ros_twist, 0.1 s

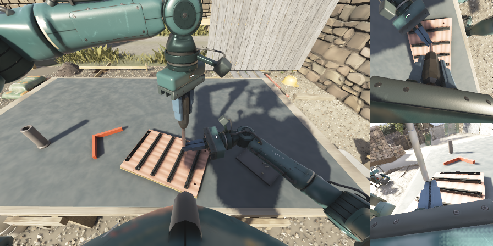R 411 -5 111, -14 99 -11, 99 14 0, 2. L 403 4 273, -1 -1 -100, -78 63 0, 30. Base. Head 0 43. Camera 112 0 504, 73 0 -68, 0 -100 0

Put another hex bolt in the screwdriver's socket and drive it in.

right_twist: {linear: {x: 0.000, y: 0.000, z: 0.000}, angular: {x: 0.00, y: 0.00, z: 0.00}}
right_gripper: {position: 0.000}
left_twist: {linear: {x: 0.000, y: 0.000, z: 0.000}, angular: {x: 0.00, y: 0.00, z: 0.00}}
left_gripper: {position: 0.000}
cmd_vel: {linear: {x: 0.000, y: 0.000}, angular: {z: 0.00}}
head: {pan: 0.00, tilt: 0.00}
